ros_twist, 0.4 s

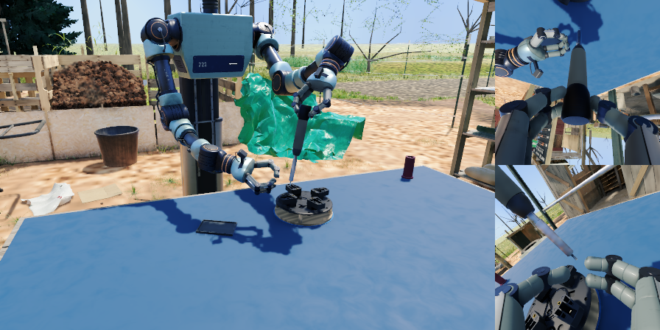R 659 -62 913, 75 63 -20, 50 -74 -46, 16, tips 0 -17 129, 12 16 131, -12 16 131. L 677 17 1118, 20 -66 -72, 94 33 -4, 26, tips 0 22 145, 12 -21 146, -12 -21 146. Base. Camera 1463 -621 1289, -83 47 -32, 49 87 0

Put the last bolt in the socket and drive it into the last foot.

right_twist: {linear: {x: -0.025, y: 0.111, z: -0.063}, angular: {x: -0.75, y: -0.11, z: 0.75}}
right_gripper: {position: 0.016}
right_thumb: {thumb_x: 0.000, thumb_y: 0.000, thumb_z: 0.000}
right_index: {index_x: 0.000, index_y: 0.000, index_z: 0.000}
right_middle: {middle_x: 0.000, middle_y: 0.000, middle_z: 0.000}
left_twist: {linear: {x: 0.023, y: 0.100, z: -0.080}, angular: {x: 0.46, y: 0.14, z: 0.34}}
left_gripper: {position: 0.011}
left_thumb: {thumb_x: 0.000, thumb_y: 0.000, thumb_z: 0.000}
left_index: {index_x: 0.000, index_y: 0.000, index_z: 0.000}
left_middle: {middle_x: 0.000, middle_y: 0.000, middle_z: 0.000}
cmd_vel: {linear: {x: 0.000, y: 0.000}, angular: {z: 0.000}}
